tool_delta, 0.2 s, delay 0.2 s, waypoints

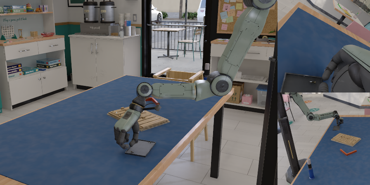R -48 616 1244, 3 100 -3, -74 0 -67, 0, tips 22 43 129, 25 70 130, 8 52 89, -13 49 79. Base. Camera 637, 0 28 96, 100 1 0

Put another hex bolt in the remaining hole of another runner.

R503500503500500500500t500501499i500500500m500500499r500500500 B500500500
